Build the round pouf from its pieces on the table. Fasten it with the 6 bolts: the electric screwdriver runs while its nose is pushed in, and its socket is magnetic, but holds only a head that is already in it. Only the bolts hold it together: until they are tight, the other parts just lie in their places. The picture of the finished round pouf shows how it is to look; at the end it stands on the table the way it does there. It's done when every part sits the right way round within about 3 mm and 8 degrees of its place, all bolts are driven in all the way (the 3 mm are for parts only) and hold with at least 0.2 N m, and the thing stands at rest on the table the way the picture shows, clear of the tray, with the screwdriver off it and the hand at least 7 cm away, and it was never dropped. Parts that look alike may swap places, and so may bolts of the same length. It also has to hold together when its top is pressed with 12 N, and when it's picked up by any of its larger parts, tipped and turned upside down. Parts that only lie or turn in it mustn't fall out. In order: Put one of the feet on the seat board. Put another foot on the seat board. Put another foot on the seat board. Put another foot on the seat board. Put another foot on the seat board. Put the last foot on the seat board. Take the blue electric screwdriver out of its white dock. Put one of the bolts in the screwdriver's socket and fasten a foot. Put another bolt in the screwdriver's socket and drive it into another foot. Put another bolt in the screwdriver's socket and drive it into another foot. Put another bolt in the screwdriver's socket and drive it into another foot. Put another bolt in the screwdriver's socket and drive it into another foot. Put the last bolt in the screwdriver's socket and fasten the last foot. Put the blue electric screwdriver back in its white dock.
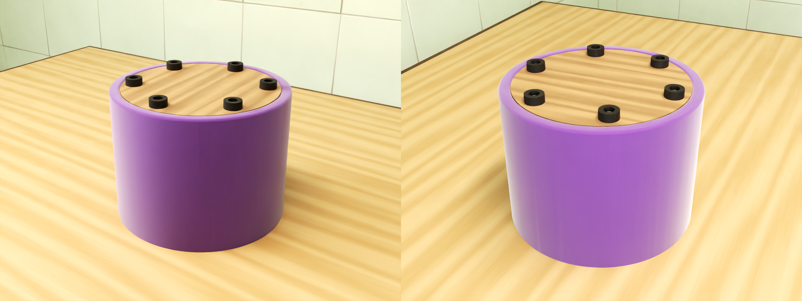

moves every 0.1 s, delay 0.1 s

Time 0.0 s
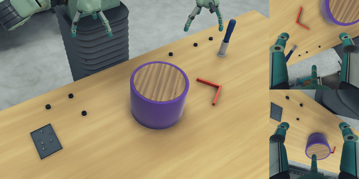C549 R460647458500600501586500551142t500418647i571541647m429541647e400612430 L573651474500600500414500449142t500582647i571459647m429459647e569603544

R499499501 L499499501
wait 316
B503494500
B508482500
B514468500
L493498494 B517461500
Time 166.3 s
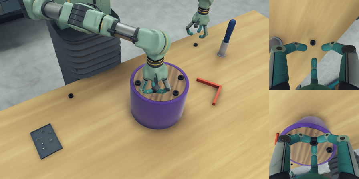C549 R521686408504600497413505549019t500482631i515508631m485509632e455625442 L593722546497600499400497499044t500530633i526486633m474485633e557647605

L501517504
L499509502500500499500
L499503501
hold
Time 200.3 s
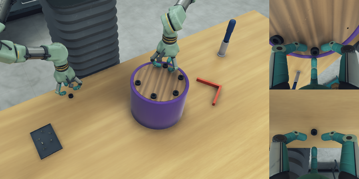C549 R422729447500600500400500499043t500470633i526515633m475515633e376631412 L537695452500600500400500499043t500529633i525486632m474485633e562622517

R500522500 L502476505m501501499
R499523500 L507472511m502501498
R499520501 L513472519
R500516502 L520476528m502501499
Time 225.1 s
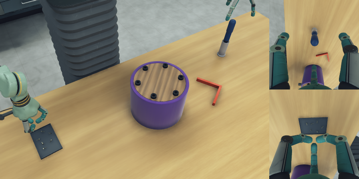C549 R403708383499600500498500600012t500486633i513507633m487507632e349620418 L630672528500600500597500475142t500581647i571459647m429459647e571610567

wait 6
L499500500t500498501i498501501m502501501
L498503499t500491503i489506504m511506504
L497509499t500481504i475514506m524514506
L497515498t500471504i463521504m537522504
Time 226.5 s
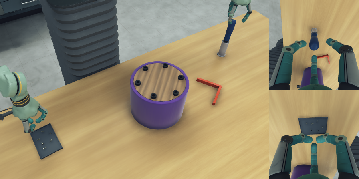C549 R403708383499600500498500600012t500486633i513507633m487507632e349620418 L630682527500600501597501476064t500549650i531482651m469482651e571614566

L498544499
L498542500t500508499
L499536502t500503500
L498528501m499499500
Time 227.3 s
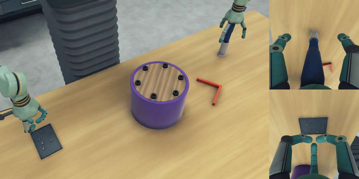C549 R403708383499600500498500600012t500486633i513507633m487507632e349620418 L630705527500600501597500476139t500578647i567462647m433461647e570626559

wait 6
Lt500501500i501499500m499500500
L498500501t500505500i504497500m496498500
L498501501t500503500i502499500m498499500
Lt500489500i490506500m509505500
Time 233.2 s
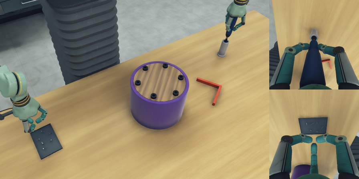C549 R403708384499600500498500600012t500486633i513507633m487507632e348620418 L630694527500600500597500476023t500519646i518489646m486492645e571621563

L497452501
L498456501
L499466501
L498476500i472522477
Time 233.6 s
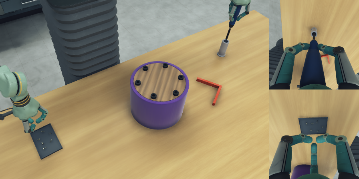C549 R403708384499600500498500600012t500486633i513507633m487507632e348620418 L630678527500600500597500476023t500519646i519489646m486491645e571614567

L498487500
L498493500t500476486m522513485
L498496501
hold
hold
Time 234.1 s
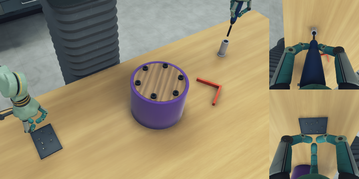C549 R403708383499600500498500600012t500486633i513507633m487507632e349620418 L630674527500600501597500476023t500519646i519489646m486491645e571611567

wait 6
L498497500500500499500
Lm521512486
hold
Li471522477
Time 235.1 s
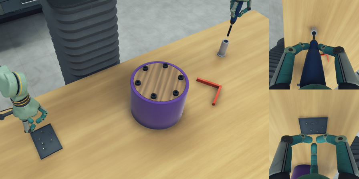C549 R403708384499600500498500600012t500486633i513507633m487507632e349620418 L630674527500600500597500476023t500519646i519489646m486491645e571611567

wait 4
Li471523476
hold
Lm521512487
hold
hold
hold
Lm520512487
hold
Lt501475486
hold
hold
hold
Lt501475485
Lt501475485i471523475
Lt501475485
Lt501475485
Lt501475485m519512487
Lt501475485
hold
Lt501475486m519511488
Lt501475486
Lt501475485
Lt501475485
Lt501475485
Lt501475485
Lt501475485
Lt501475485
Lt501475485m518511489
Lt501475485
Lt501475485
Lt501475485
Lt501475485
Lt501475485
Lt501475485i470523474
Lt501475485
Lt501475485i471523475
Lt501475485
Lt501475485
Lt501475485m517511489
Lt501475485
Lt501475485i470524474
Lt501475485
Lt501475485
Lt501475486i471523475m517511490
Lt501475486
Lt501475485i471524474
Lt501475485i470524474
Lt501475485
Lt501475485i471524474
Lt501475485m517510490
Lt501475485
Lt501475485
Lt501475485
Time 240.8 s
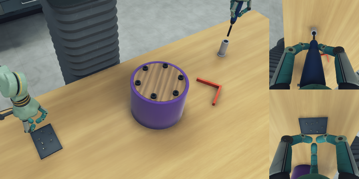C549 R403708384499600500498500600012t500486633i513507633m487507632e349620418 L630674527500600500597500476023t500519646i519489646m485491645e571611567

Lt501475485
Lt501475485
Lt501475485
Lt501475485m516510490
Lt501475485
Lt501475485
Lt501475485m516510491
Lt501475485
Lt501475485
Lt501475485
Lt501475485
Lt501475485
Lt501475485
Lt501475485
Lt501475485
Lt501475485
Lt501475485m515510491
R499501500 Lt501475485
R499504498 Lt501475485
R501511496500498500500 Lt501475485i471524473
R503520492500496500500 Lt501475485
R505529489500495500500 Lt501475485i471524474
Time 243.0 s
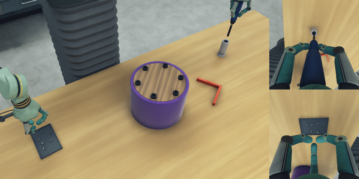C549 R403711382499600500497500600012t500486633i513507633m487507632e349621418 L630674527500600500597500476023t500519646i519489646m485492645e571611567

R507537486499494500500 Lt501475485
R507542486499494499500 Lt501475485
R506542488499494499500 Lt501475486
R503536491 Lt501475486
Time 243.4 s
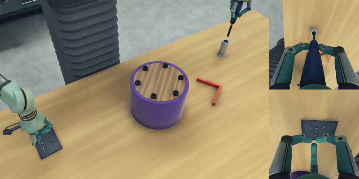C549 R406724378499600500490500599013t500486633i513507633m487507632e357628416 L630674527500600501597500476023t500519646i519489646m485492645e571611567

R502529495500497500500 Lt501475485
R500521498 Lt501475485m515509492
R499514500 Lt501475485
R498508500 Lt501475485
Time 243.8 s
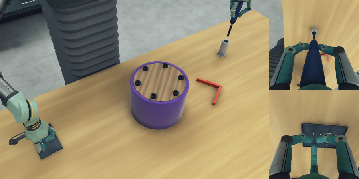C549 R407734376499600501487499599013t500486633i513507633m487507632e364636416 L630674527500600501597500476023t500519646i519489646m485491645e571611567

Lt501475485
Lt501475485
R499499501 Lt501475485
Lt501475485
Lt501475485
Lt501475485
Lt501475485
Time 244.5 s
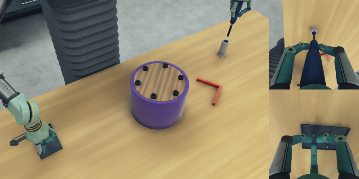C549 R407736376499600500487499599013t500486633i513507633m487507632e365637416 L630674527500600500597500476023t500519646i519489646m485491645e571611567

Lt501475485m514509492
Lt501475485
Lt501475485
Lt501475485
Lt501475485
Lt501475485
Lt501475485
Lt501475485
Lt501475485i471525473
Lt501475485
R499500501 Lt501475485
R499502500 Lt501475485
R500505500499499500500 Lt501475485
R500508500499498500500 Lt501475485
R500509501 Lt501475485m514509493
R500509500500498499500 Lt501475485
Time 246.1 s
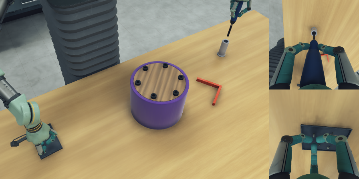C549 R407738375499600500486500599013t500486633i513507633m487507632e366638417 L630674527500600500597500476023t500519646i519489646m485491645e571611567

R499508500 Lt501475485
R498507500 Lt501475485
R498505501 Lt501475485
R498503500 Lt501475485
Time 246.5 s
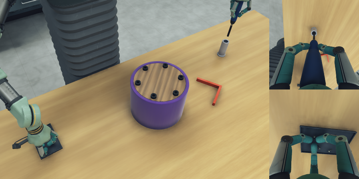C549 R408741375500600500484500599013t500486633i513507633m487507632e368641417 L630674527500600500597500476023t500519646i519489646m485491646e571611567

Lt501475485
R499500500 Lt501475485
Lt501475485
Lt501475485m513509493
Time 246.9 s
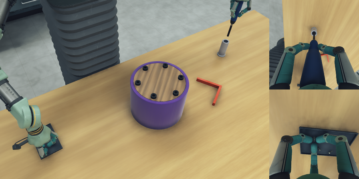C549 R407742375500600500484500599012t500486633i512507633m487507632e368641417 L630674527500600500597500476023t500519646i519489646m485491646e571611567

Lt501475485
Lt501475485
Rt500499500 Lt501475485
Rt500505500i496498500m504498500 Lt501475485
Lt501475485
Rt500505500i496498500m504498500 Lt501475485
Rt500505500i496497500m504498500 Lt501475485
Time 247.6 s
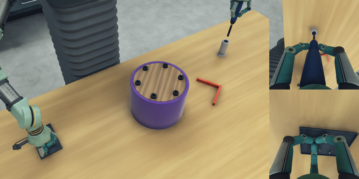C549 R408742375500600500484500599005t500490632i509505633m490506632e368642417 L630674527500600500597500476023t500519646i519489646m485492646e571611567

Rt500505500i496497500m504498500 Lt501475485
Rt500502500i498499500m504497500 Lt501475485
Rt500501499i498499499m501499499 Lt501475485
Rt500503497i496497496m504497496 Lt501475485
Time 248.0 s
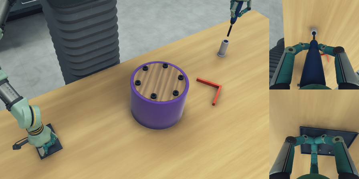C549 R408742375500600500484500599000t500493633i507504633m493504634e368641417 L630674527500600500597500476023t500519646i519489646m485492646e571611567

Rt500504497i495497496 Lt501475485
Rm505497496 Lt501475485
Lt501475485
R499498500 Lt501475485
R499495500 Lt501475485
R499491500 Lt501475485
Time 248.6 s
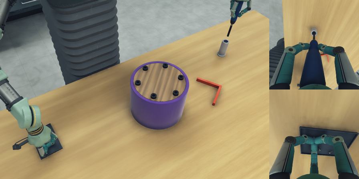C549 R408742375500600500484500599000t500493633i507504633m493504633e368641417 L630674527500600500597500476023t500519646i519489646m485492646e571611567

R498486500 Lt501475485
R498483500 Lt501475485
R498482501 Lt501475485
R499484501 Lt501475485
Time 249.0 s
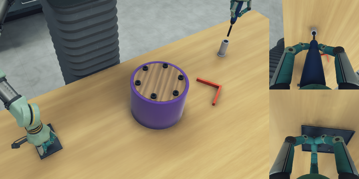C549 R408738375500600500484500599000t500493633i507504633m493504633e367639417 L630674527500600500597500476023t500519646i519489646m485492646e571611567

R499488502 Lt501475485
R499492501 Lt501475485
R498495501 Lt501475485
Ri495496496 Lt501475485
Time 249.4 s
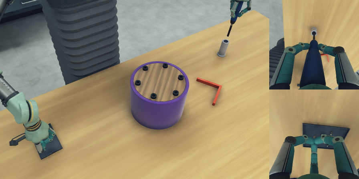C549 R408734375500600500484500599000t500493633i507504633m493504633e365636416 L630674527500600500597500476023t500519646i519489646m485492646e571611567

Lt501475485
Lt501475485
Lt501475485
Lt501475485
Lt501475485
Lt501475485m513508493
Lt501475485
Lt501475485
Lt501475485
Lt501475485
L497497500t501475485
L494496498t501475485
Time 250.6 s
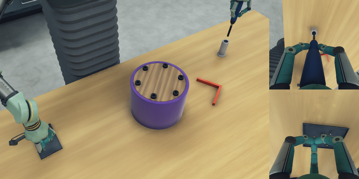C549 R407734375500600500484500599000t500493633i507504633m493504633e364636416 L630674527500600500597500476023t500519646i519489646m485491646e571611567

L489495495499500501500t501475485
L481492488499500502500t501475485
L473489482498500503500t501475485
L465485474498500504500t501475485
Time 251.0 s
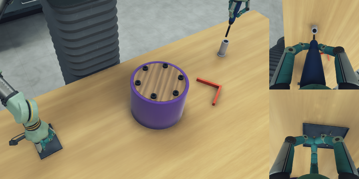C549 R408734375500600500484500599000t500493633i507504633m493504633e364636416 L626673524499600500597501476023t500519646i519489646m485491646e571611569

L461483470498500504500t501475485
L458484468498500505500t501475485
L458486468497500505500t501475485
L459486469497500505500t501475485
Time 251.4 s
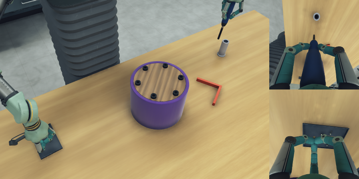C549 R407734375500600500484500599000t500493633i507504633m493504633e364636416 L613669514494600497597505476023t500519646i519490646m485491646e571610570

L460485470497500505500t501475485
L460485470498500505500t501475485
L459487471498500505500t501475485
L459489471498500505500t501475485
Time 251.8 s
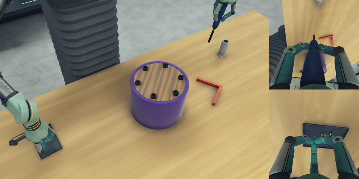C549 R407734375500600500484500599000t500493633i507504633m493504633e364636416 L600665504489599494597509476023t500519646i519490646m485491646e571610569

L460489471497500505500t501475485
L461487470497500505500t501475485m513509493e502498482
L461485470497501505500t501475485
L461485470497500505500t501475485
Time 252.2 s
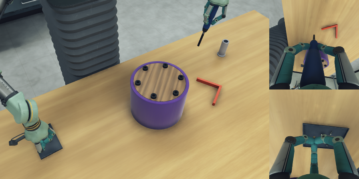C549 R407734375500600500484500599000t500493633i507504633m493504633e364636416 L585661492483598491596515475023t500519646i519490646m485491646e572610564

L459486470498500505500t501475485
L458487470498500505500t501475485
L457487470497500505500t501475485
L458488471497500505500t501475485
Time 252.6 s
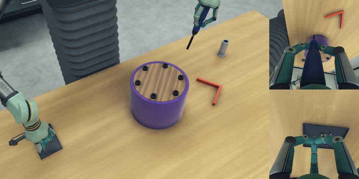C549 R407734375500600500484500599000t500493633i507504633m493504633e364636416 L571657481477597489595520475023t500519646i519490646m485491646e572610558

L459489472497500505500t501475485
R502497503500496499500 L459491471498500505500t501475485
R506496505501490497500 L458493470497500505500t501475485
R512494509501481494500 L457495469497500505500t501475485
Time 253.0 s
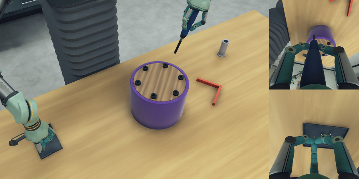C549 R408733375501600500481500598000t500493633i507504633m493504633e364636416 L556654470471595486593525474023t500519646i519490646m485491646e572612549

R518491512502472491500 L457496470497500505500t501475485
R522488516501463489500 L457499471497500505500t501475485
R525486518501458486500 L458500471497500505500t501475485
R527486520499455485500 L458501470498500505500t501475485
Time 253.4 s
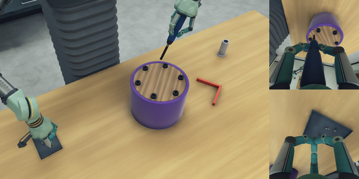C549 R415731379510599504448502586000t500493633i507504633m493504633e363635416 L541654459466592483592529473023t500519646i519490646m485491646e570615539

R529486521498454483500 L458500469497500505500t501475485
R530486521496454482500 L458500468497500505500t501475485
R530486521494454481500 L458500469497500505500t501475485
R530486520492455481500 L458500469497500505500t501475485
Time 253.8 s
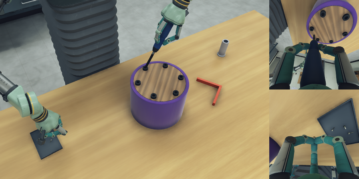C549 R424727385524596511416516551000t500493633i507504633m493504633e361634417 L528655449461590480590533472023t500519646i519490646m485491646e566620527

R531487520490456480500 L459501470497500505500t501475485
R531487520488457479500 L459503470497500505500t501475485
R531487521487458478500 L459506470498500505500t501475485
R530486520485459477500 L459507470498500505500t501475485
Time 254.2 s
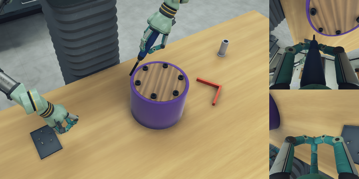C549 R437722393541589518410543492000t500493633i507504633m493504633e361636417 L511656436455586477588539471023t500519646i519490646m485491646e561624515

R529486521484459476500 L460508471497500504500t501475485
R529486520482461476500 L463511474497500504500t501475485
R529486519481462475500 L467516478t501475485
R530485519479463474500 L472520483499500502500t501475485
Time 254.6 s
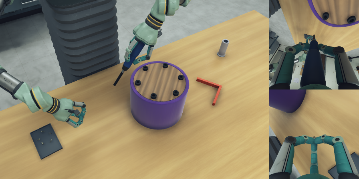C549 R448717400555580525441558444000t500493633i507504633m493504633e361639419 L497660425450583475585542470023t500519646i519490646m485491646e553629504

R530485519478465474500 L477523488t501475485
R527486518478469475500 L482522491t501475485m512509493
R523488516480473478500 L485520493t501475485
R517491513485480483500 L489514495t501475485
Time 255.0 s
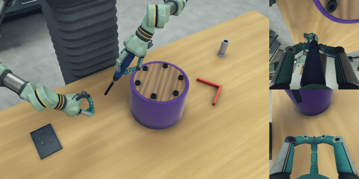C549 R457713405565570531483552416000t500493633i507504633m493504633e363644421 L489667420449582475585543470023t500519646i519490646m485491646e546635499

R513494510490487488500 L492508497t501475485
R507497506495493493500 L495503499t501475485
Lt501475485
Ri495497496 Lt501475485
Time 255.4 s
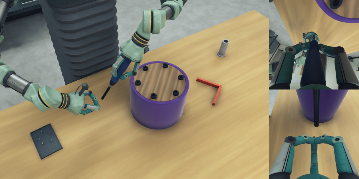C549 R462711409570563534509540409000t500493633i507504633m493504633e364648422 L486672418449582475585543469023t500519646i519490646m485492646e543637497

Lt501475485
Lt501475485
Lt501475485
Lt501475485
Lt501475485
Lt501475485
Lt501475485
Lt501475485
Lt501475485
Lt501475485
Lt501475485
Lt501475485
Lt501475485
Lt502475485
Lt502475485
Lt502475485
Lt502475485
Lt502475485
Lt502475485
L499499502501498501500t502475485
L498501502503494502500t502475485
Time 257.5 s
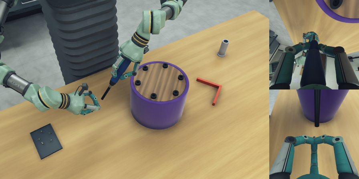C549 R462711409570563534509540409000t500493633i507504633m493504633e364648422 L486672418449582475585543470023t500519646i519490646m485492646e543638497

L495505502506489504500t502475485
L493509501510484505500t502475485
L492511501512480506500t502475485
L492510500514478507500t502475485
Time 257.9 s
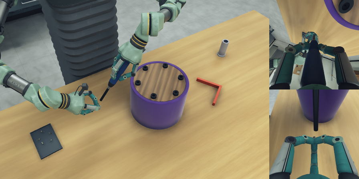C549 R462711409570563534509540409000t500493633i507504633m493504633e364648422 L484675418449582475586549486023t500519646i519490646m485492646e542640497

L494507500513479507500t502475485
R500497501 L496504500511481506500t502475485
L499503501512479506500t502475485
L500501502516474508500t502475485i470524473
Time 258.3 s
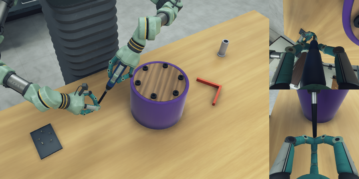C549 R462711408570562534509540409000t500493633i507504633m493504633e364648422 L482678417449582475581556516023t500519646i518490646m485492646e539644496

L500501502518471509500t502475485
L500500502517473509500t502475485
L499499501507489504500t502475485
L498498501493512496500t502475485
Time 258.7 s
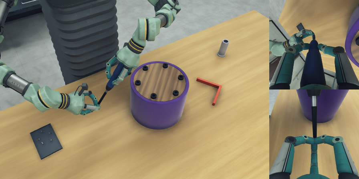C549 R462711408570563534509540409000t500493633i507505633m493505633e364648422 L482679417449582474565557551023t500519646i518490646m485492646e537647497

R501498502 L497498502480531490500t502475485
R501498502499500500500 L498497502474541487500t502475485i470524472
L498497502473544486500t502475485
L498497502473543486500t502475485i471524473
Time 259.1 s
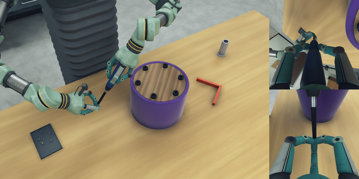C549 R462711408570563534509539409000t500493633i507505633m493505633e364648422 L481679417449582474582555512023t500519646i518490646m485492646e539645496

L499499502474542487500t502475485i471524474
L499499503474542487500t502475485
L500500502474543486500t502475485
L499499502473544486500t502475485
